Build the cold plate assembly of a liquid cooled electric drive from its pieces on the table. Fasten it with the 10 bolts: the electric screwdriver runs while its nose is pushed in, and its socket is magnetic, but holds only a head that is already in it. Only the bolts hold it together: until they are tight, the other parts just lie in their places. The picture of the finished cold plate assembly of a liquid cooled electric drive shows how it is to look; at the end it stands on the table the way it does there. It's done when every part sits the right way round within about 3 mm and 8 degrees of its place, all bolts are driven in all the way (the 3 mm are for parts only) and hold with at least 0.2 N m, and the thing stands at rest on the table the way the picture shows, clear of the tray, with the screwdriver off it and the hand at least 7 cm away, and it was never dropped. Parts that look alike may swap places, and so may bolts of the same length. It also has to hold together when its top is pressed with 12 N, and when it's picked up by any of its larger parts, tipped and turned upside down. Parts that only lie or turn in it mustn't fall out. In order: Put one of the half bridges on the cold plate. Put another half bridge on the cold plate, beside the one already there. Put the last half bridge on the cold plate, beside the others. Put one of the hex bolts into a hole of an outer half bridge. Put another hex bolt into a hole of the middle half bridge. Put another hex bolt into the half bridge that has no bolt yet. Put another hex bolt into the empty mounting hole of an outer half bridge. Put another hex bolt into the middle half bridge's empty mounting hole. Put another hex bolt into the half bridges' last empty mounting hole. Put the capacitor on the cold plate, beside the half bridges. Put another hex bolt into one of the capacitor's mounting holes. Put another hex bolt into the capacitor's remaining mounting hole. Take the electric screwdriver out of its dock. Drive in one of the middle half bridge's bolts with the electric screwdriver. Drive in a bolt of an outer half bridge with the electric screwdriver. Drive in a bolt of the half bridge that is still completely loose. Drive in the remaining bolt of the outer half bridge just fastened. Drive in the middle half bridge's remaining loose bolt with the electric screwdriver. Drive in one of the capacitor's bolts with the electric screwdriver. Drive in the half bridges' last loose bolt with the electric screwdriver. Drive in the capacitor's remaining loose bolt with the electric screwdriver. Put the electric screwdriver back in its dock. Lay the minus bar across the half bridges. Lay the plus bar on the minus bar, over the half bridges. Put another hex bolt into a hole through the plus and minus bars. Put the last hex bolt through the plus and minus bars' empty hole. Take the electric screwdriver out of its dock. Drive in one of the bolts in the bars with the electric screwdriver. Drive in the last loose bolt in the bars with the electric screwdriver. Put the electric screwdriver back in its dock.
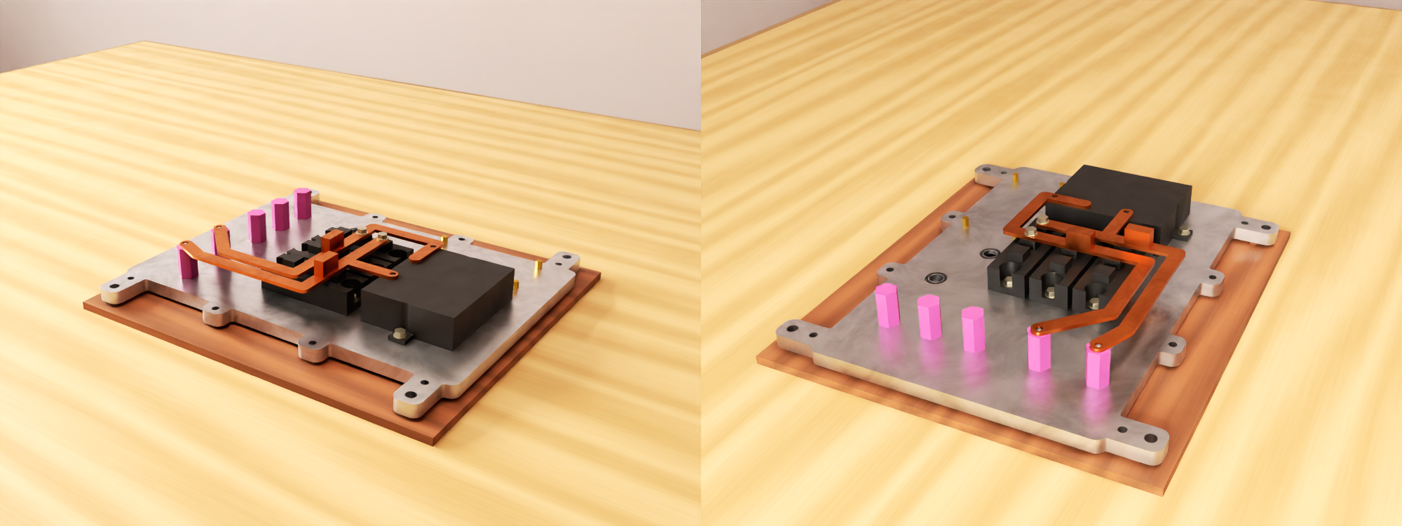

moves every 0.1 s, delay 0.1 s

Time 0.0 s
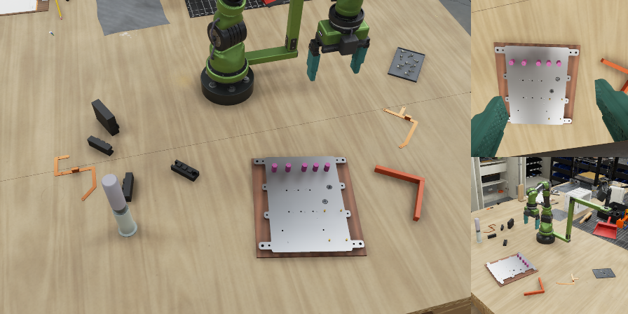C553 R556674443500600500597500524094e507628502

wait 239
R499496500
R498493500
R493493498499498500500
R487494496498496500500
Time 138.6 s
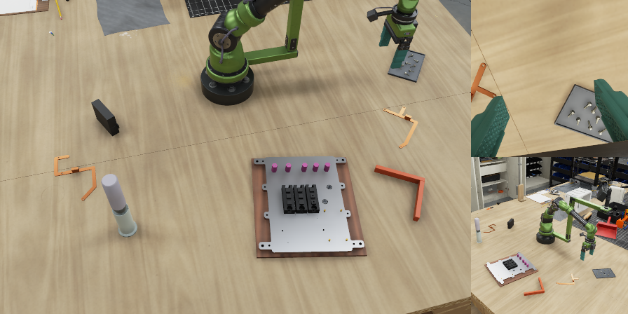C553 R621728527500600499484501599093e552652505

R522501538e525529512
R518501531e521528510
R513501522501499499500e516525504
R509501514e512520500
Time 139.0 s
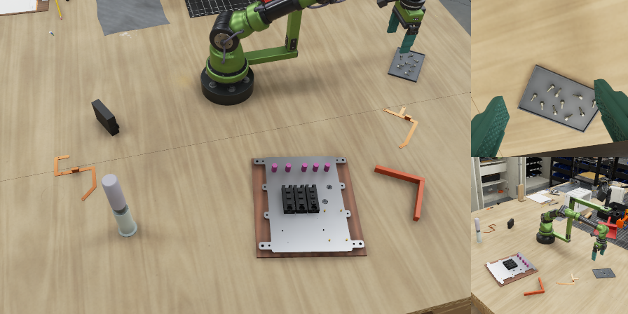C553 R629729541499600499483501598093e560662509

R505500506
R502500502
R500500500500500500500
R500500500
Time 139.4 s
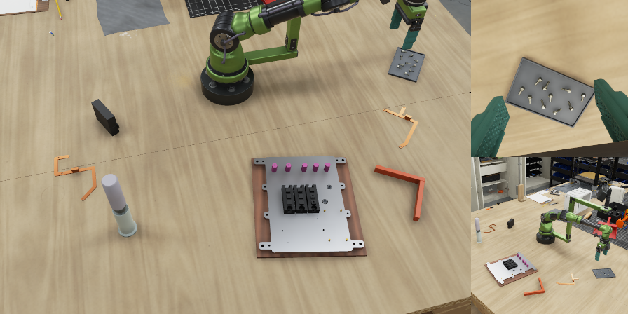C553 R632729545500600500482500598093e563667509

hold
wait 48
R499497500e501502498
R498494499500499500500
R493491497499495502500e499499496
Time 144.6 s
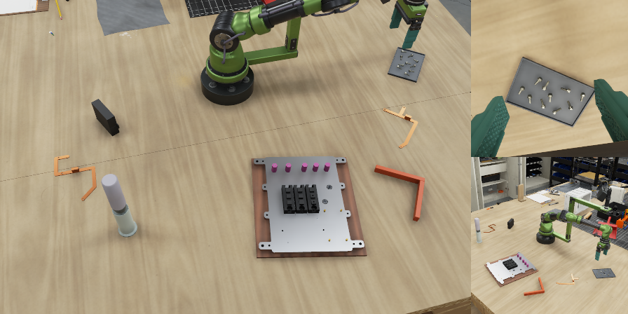C553 R632728545500600500482500598093e563667509

R487488496499490505490
R479487494498484508500e496494496
R473487491496478510470
R470490489493472512500e496493499
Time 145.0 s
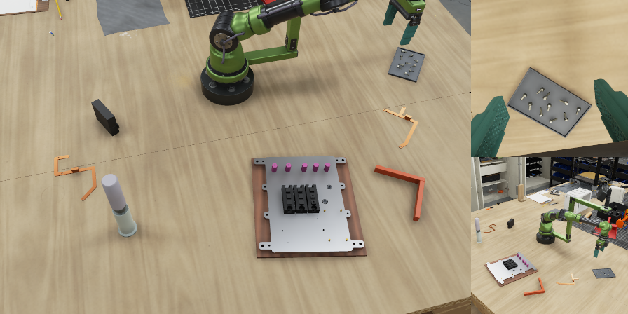C553 R623722542490599495460500592088e561664507

R469494488491467513460e497495501
R472499488489465513465e498496504
R476502488487465513467e499497506
R483504488485464511500e501499507
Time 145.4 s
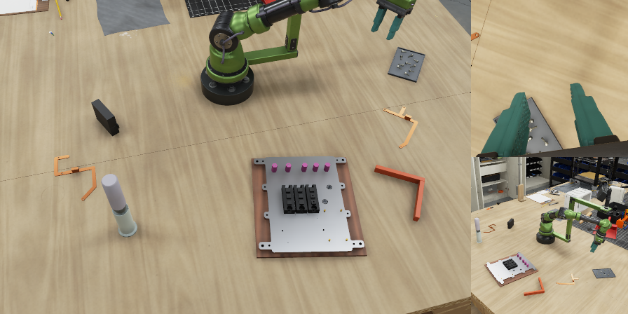C553 R613721538480595476425501566038e560663507

R490505488484464509492e500498507
R497507489484464506500e501500506
R504510491483464504500e502503503
R510513493482465502500e505508501
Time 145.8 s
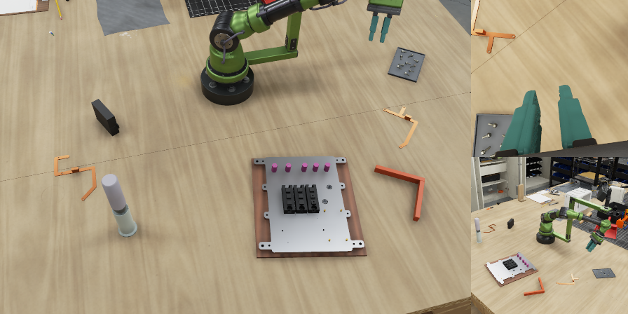C553 R610724532494582443401501511023e560663510

R516515495483465499500e505509500
R524516498483465497500e505508499
R530517499484464495500
R535520501485465493500
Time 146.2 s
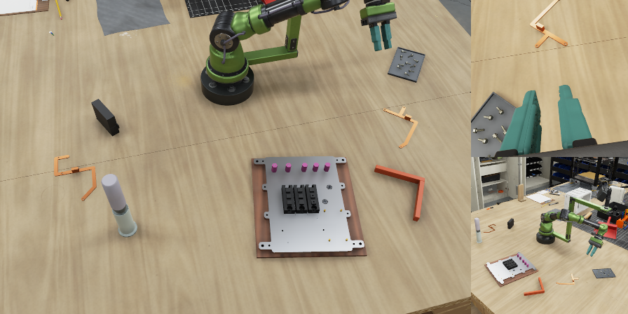C553 R619731531531565430409500459023e563666510

R539522502486466490500e506514492
R539524503489469490500
R536527504492474491500
R528525504494480493500
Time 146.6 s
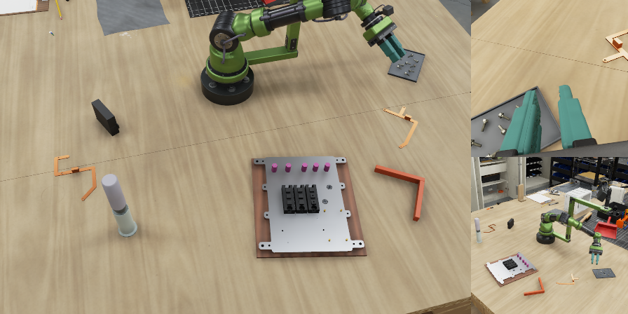C553 R634740532565548441433500426023e565671507

R520522503497486494500
R512516501499491496500
R506510499
R502505499
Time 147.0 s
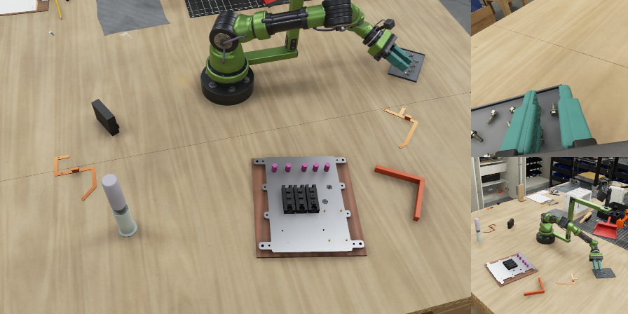C553 R642748533578540453448500415023e567679505

R500502500500500500500
R500500500
hold
hold
hold
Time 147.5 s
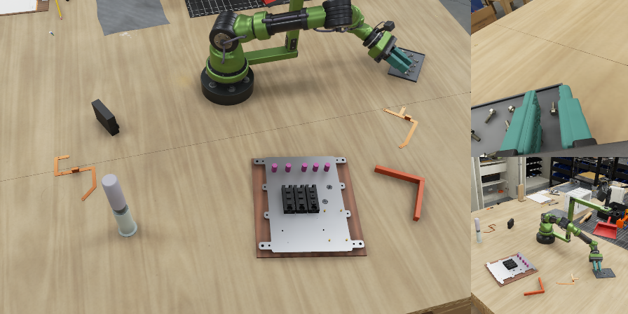C553 R642749533578540453448500415023e567679505

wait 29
R500500500500500500496
R500501500
R500502499500500500490
R501504499
R501506499
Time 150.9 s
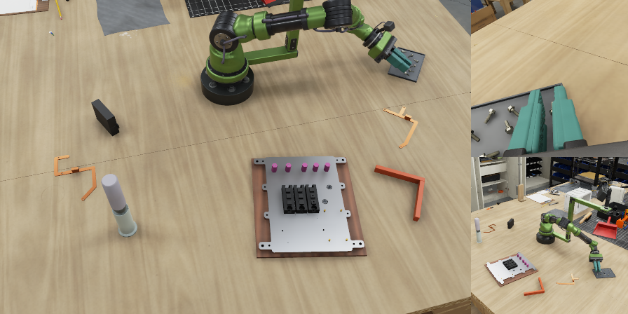C553 R642749533578540453448500415013e568679505

R501507499500499500500
R501506500
R501505500e501500504
R500503500
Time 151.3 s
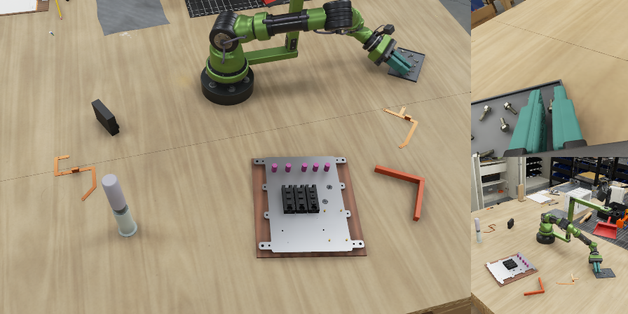C553 R642752532579540453449500414013e568681505

R500501500
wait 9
R500500500500500500487
hold
hold
hold
